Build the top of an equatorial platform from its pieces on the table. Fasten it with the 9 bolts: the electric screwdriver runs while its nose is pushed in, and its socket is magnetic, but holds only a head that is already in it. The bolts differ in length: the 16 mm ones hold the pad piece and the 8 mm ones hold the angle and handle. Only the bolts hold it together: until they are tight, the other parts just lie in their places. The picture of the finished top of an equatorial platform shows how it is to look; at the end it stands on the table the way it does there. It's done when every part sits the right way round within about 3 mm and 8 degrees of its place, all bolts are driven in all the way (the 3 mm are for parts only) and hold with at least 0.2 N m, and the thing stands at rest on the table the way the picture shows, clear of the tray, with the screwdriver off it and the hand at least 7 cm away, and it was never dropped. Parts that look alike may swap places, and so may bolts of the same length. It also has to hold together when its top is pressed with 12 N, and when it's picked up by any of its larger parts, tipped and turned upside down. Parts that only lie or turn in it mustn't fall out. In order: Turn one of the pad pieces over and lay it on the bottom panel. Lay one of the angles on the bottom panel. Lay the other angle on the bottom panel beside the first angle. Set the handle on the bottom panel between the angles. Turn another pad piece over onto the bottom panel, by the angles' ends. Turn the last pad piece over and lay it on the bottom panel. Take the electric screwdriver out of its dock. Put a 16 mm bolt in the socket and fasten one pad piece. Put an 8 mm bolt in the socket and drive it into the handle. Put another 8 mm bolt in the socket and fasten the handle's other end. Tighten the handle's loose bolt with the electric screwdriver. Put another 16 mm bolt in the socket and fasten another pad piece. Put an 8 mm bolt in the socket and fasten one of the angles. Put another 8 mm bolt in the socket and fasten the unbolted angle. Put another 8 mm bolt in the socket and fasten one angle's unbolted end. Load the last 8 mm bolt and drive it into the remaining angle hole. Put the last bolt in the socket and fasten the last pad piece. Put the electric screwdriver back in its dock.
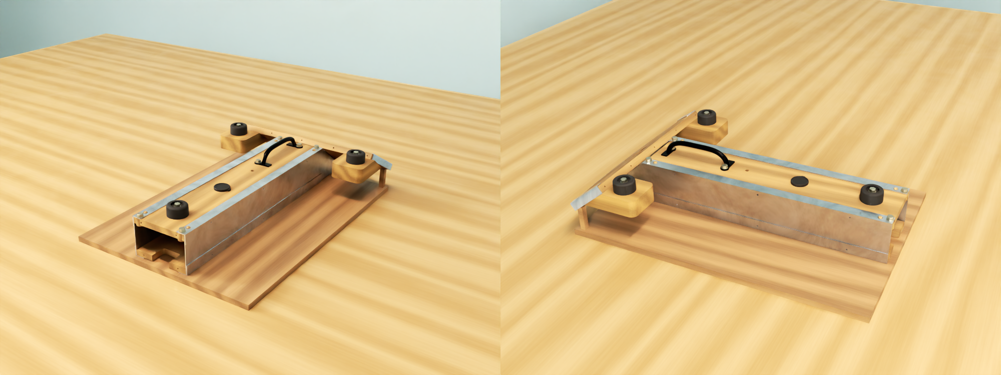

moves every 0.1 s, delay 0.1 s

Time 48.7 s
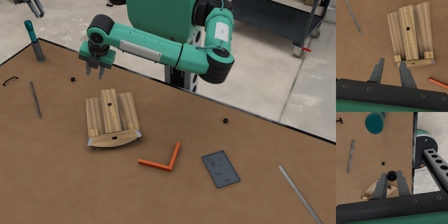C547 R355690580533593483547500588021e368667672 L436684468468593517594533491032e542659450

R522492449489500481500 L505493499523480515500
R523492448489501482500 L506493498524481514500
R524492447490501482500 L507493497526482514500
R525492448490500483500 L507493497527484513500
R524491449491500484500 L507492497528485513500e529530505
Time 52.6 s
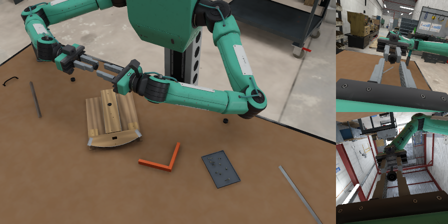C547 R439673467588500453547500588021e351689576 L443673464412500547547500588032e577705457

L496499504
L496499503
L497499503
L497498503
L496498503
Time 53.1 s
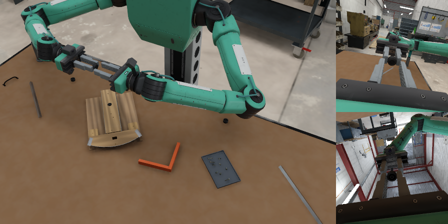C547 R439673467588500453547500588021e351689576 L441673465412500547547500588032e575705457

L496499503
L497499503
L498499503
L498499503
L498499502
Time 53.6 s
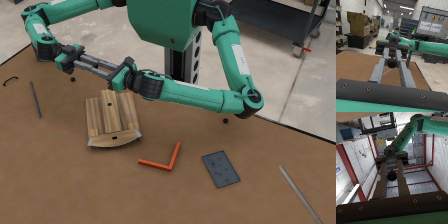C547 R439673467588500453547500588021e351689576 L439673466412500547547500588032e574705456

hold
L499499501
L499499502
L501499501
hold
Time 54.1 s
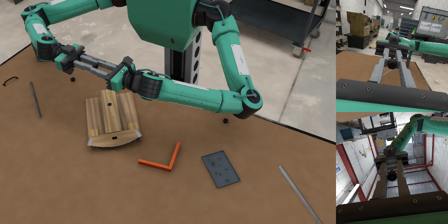C547 R438673467588500453547500588021e351689576 L438673467412500547547500588032e573705456

hold
hold
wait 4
L501499501500500500495
hold
L501499501500500500495
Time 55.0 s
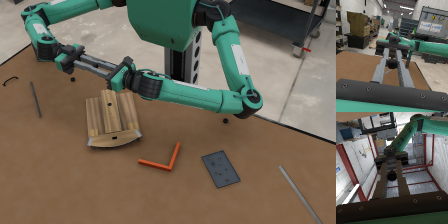C547 R439673467588500453547500588021e351689576 L439673467412500547547500588027e573705456

hold
L500499501500500500495
hold
hold
hold
L501499501500500500495
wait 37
Re500497499
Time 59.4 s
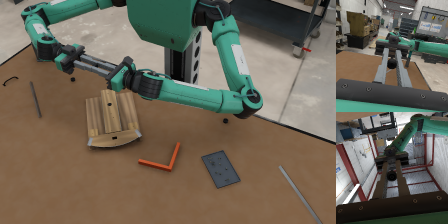C547 R439673467588500453547500588021e351689576 L439673467412500547547500588021e573705456

Re498485499
Re496474500
Re497470500
Re498469499
Re499469499 L500499501
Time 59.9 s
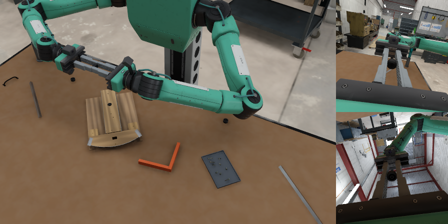C547 R439673467588500453547500588021e349680576 L439673467412500547547500588021e573705456

Re501471498
Re502468497 Le498500500
Re503470497
Re505471496
Re506467495
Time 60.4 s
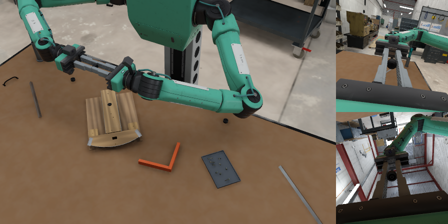C547 R439674467588500453547500588021e349664576 L439673467412500547547500588021e573705457

Re506475495
hold
hold
hold
hold
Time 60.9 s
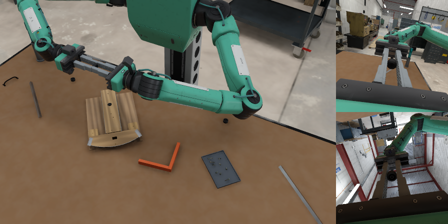C547 R438673467588500453547500588021e351654575 L439673467412500547547500588021e573705456

hold
R501499501500500500515
R501499501500500500512
hold
hold
R499499502
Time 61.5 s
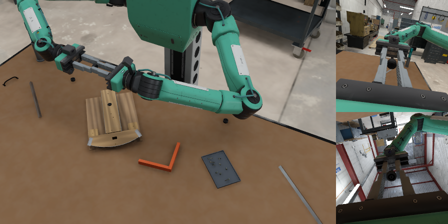C547 R439673467588500453547500588033e351654575 L438673466412500547547500588021e573705456

R494499504
R487499506
R476500504
R465503501501500501500e498497508 L502499501
R456510501504500505500 L505500499
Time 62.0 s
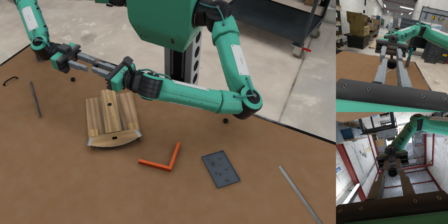C547 R433673468588500453547500588033e350654579 L439673467412500547547500588021e573705456

R453515503508500510495 L510503497499500500500
R453520507514500517500 L514511497496500498500
R453523510519501523500e508466506 L517521499491500495500
R453527512523503527494e508471503 L519530500485501490500
R451530513525504529500e508479499 L519537499480502486500
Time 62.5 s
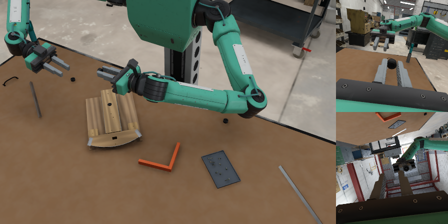C547 R405684471583535456549492587022e352640586 L445679465412509546547506588021e581703458

R450533513525506528500e507486494 L519541498475504483500
R450535513523507527500e506492491 L519544498472506481500
R453534516521507526500e503497491 L519544498472508479500
R456534519519508524500e500503493 L518543498473509479500
R459536519517509522500e498509494 L517542499473511478500
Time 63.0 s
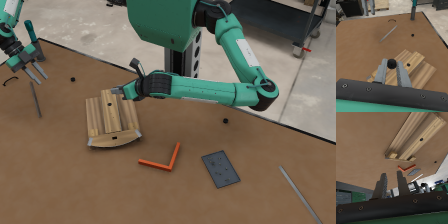C547 R381700478553580472563485576022e354636585 L454700464425552540559526577021e585692456

R462538519515509520500e496516493 L516542500475512477500
R466539518513509517500e494522494 L515541498476514477500
R469540517511509516500e493526495 L513540496478515477500
R474543517509509514500 L511538497480514477500
R479545517508509512500e496523495 L510535497482514478500
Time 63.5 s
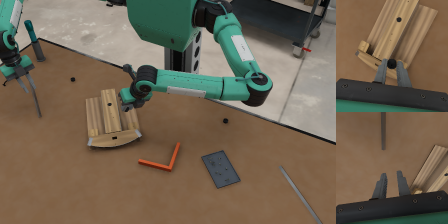C547 R361721487518598490579491561022e351645584 L462723463463591520585525546021e575683452

R485544516506509509500 L509529498486512481500
R490542514504508507500 L506523499490510484500
R496535511503507505500 L505515500493507489500
R500528508502506504500e497517496 L504509500496504493500
R501520506501504502500 L502504500498502497500
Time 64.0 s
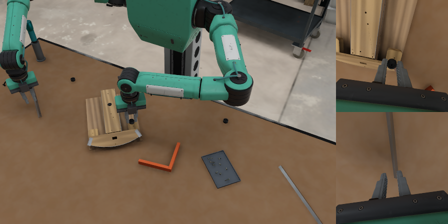C547 R353744495503600499588498547022e349654582 L465738461496600502597503524021e560680449

R501513504500502501500e498514500
R501506502
L501498500500500500500
hold
hold
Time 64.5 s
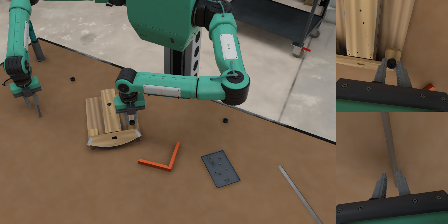C547 R353750496500600500590500544022e348660583 L465739461499600500598501522021e558680449

R501498501500501500500 L501500501
hold
hold
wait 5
L501500501
L502502502
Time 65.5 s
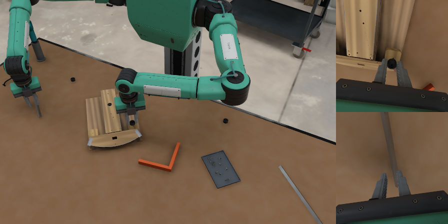C547 R353750496500600500590500543022e348660583 L465739461500600500598500522021e558680449

L502504502
L502504502
L502504502
L502503501
L501503501
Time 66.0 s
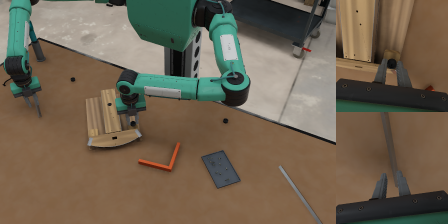C547 R353750496500600500590500543022e348660583 L466742462500600500598500522021e558681449

L501504500
L501504500
L501503501
L501502501
L501502501
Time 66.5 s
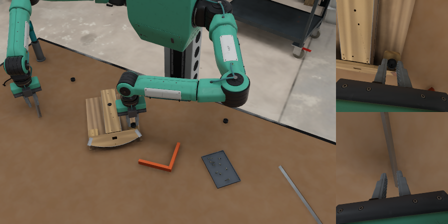C547 R353750496500600500590500543022e348660583 L466744462500600500598501522021e558682450

L501502501
L502502501
L501499501
hold
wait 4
L501499501500500500514
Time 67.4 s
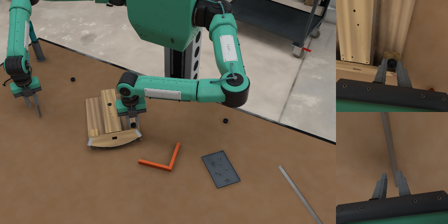C547 R353750496500600500590500543022e348660583 L466744462500600500598500522021e558682450

L501499501500500500510
hold
hold
L501498500
L501494500
L501491500
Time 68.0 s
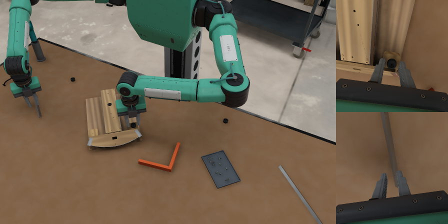C547 R353750496500600500590500543022e348660583 L466744462500600500598500522031e558682450

L501491501
L501493501
hold
hold
hold
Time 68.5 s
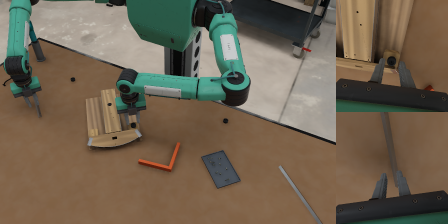C547 R353750496500600500590500543022e348660583 L466741462500600500598500522031e558681449

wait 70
R501499501500500500540
R501500502500500500540
R502502503500500500538
R502503504
R501503504
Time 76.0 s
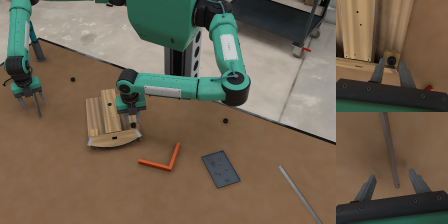C547 R353751497500600500590499543072e348660583 L466741462500600500598500522031e558681449

R501503503
R502504503
R502504503
R501504504
R500504504
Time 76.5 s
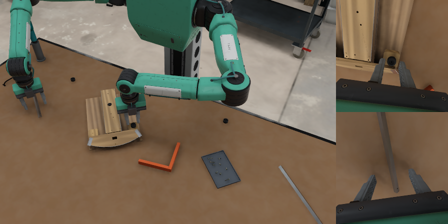C547 R353754499500600500590499543072e347661584 L466741462500600500598500522031e558681449

R500504503
R501504502
R501504501
R502504501
R502503501
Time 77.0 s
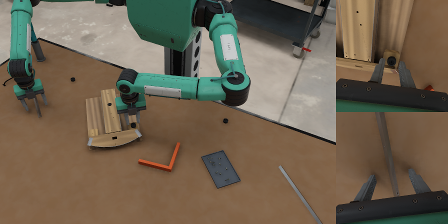C547 R353756500500600501590499543072e347662584 L466741462500600500598500522031e558681449

R501502500
R501501500
R501501500
hold
R501500501
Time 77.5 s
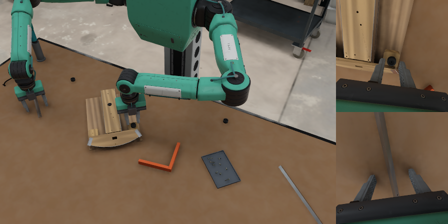C547 R353758500500600500590499543072e347663584 L466741462500600500598500522031e558681449

R501501501
R501501501
R501499501
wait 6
R501501500
R501504500
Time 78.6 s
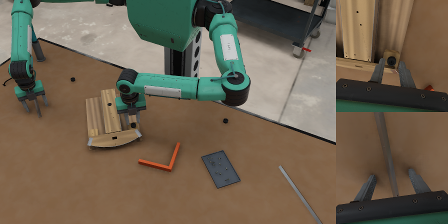C547 R353758500500600500590500543072e347663584 L466741462500600500598500522031e558681449

R501506500
R501507501
R501508501
hold
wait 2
R501508501500500500460
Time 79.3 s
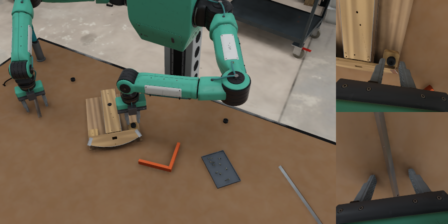C547 R353758500500600500590500543072e347664584 L466741462500600500598500522031e558681449

R501505501500500501460
R500501500499500502460
R498499499498500503481
hold
R500500501
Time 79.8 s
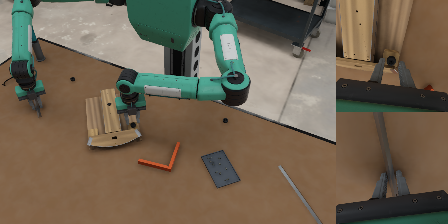C547 R353758499498600499590502543021e347663584 L466741462500600500598500522031e558681449

R501502501
hold
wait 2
R500502501500500500500
hold
hold
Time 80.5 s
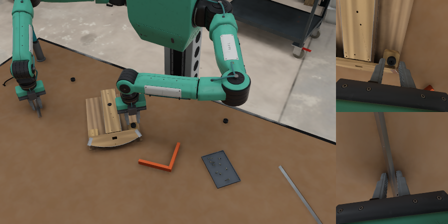C547 R353758499498600499590502543021e347663584 L466741462500600500598500522031e558681449

R500502501500500501496
hold
R500501501500500501496
hold
R500501500500500500496
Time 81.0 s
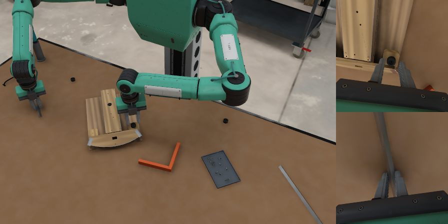C547 R353758500498600499590502543015e347663584 L466741462500600500598500522031e558681449

hold
R499501500500500501496
hold
hold
R500500501499500500506
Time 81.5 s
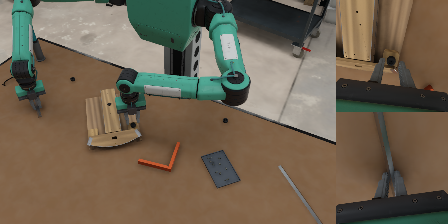C547 R353758499497600499590503543014e347663584 L466741462500600500598500522031e558681449

R500499501
R500498501500500500500
R499497501
R500497500500500500506
R500497500500500500506
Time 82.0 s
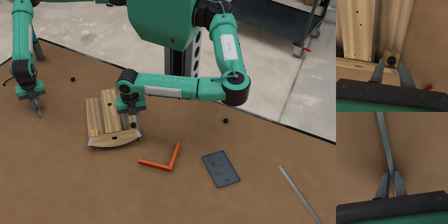C547 R353758500498600499590502543012e347663585 L466741462500600500598500522031e558681449

R501497500500500500506
R501494500
R502489501500500501506
R502485501
R501484500500500500506
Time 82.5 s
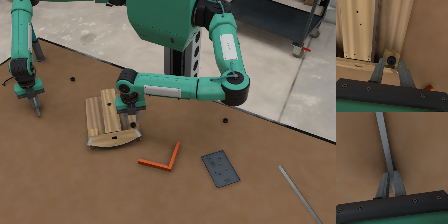C547 R353755499497600499590503543011e347662585 L466741462500600500598500522031e558681449

R500487500
R500492500
hold
hold
hold
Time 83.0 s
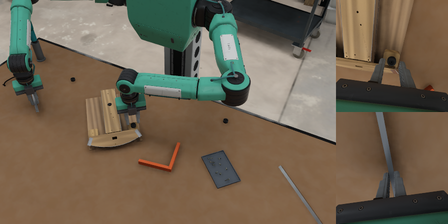C547 R353750499498600499590503543011e347660586 L466741462500600500598500522031e558681449

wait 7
R506497499 L502495498
R512496497500501500500 L503490494
R522493493 L509486485
R530491491500502500500e505493483 L517485476500500500495
R538489487500503500500 L528486470500499500500
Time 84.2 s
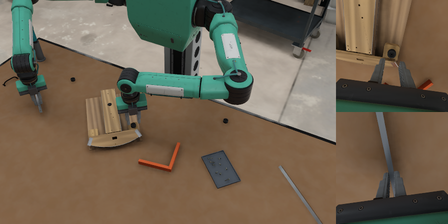C547 R359749497498600499591502542011e348659584 L468737458500600500598500522029e560679449

R543487485500503500500 L537488469500499500496
R546486484500503499500 L543490471
R546486484500504499500e512491471 L546492472500499500500
R546487484500504499500 L547495474
R545487483500503500500 L547496476500499500500
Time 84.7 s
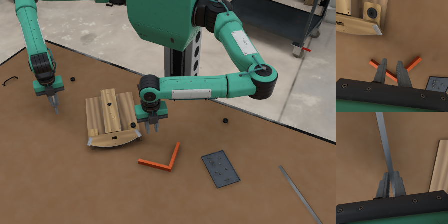C547 R382742489498600499593502536011e352654572 L489731441499600500597500524021e580676452

R545488483500503500500 L548497478500499500500
R545489483500503499500e519493467 L548498479
R546489483500503499500 L548498479499498499500
R547489483500503499500 L548498478
R547492484500503499500 L548499479500499500500e530496517
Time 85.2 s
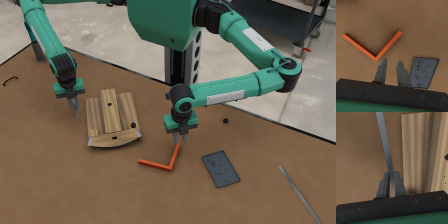C547 R407736479499600500595501530011e361650556 L515731429500600500597500526021e601675461

R546495484500503499500 L549501481500499500500
R544499484500504500500e527499467 L550501482
R542502484500503500500 L550501482500499500500
R535507488499502499500 L550502483500498500500
R525513493499502499500 L549504485
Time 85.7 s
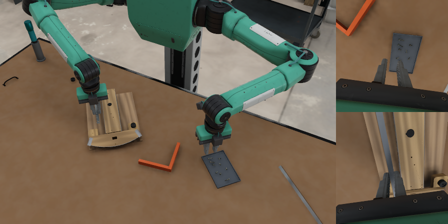C547 R431736470499600501597500525011e375649539 L542732418499600500596501528021e617673471

R514514497 L549504486
R506511500500501500500 L550504487499499499500
R501506501 L551506486
R499502501 L551506486500499500500
R499500501 L551506487500498500500
